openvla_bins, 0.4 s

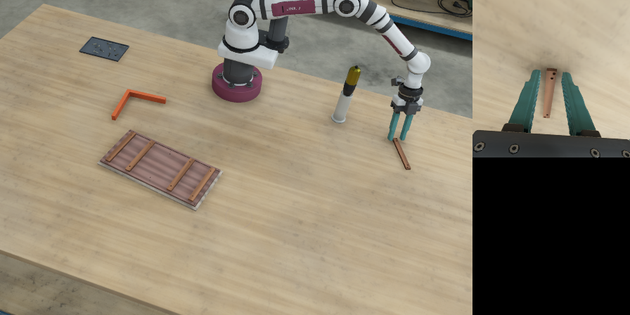R 511 -68 1458, -6 83 55, 99 -2 14, 30. Camera 1781, 9 -66 -75

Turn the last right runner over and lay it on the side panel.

128 130 130 128 128 128 95
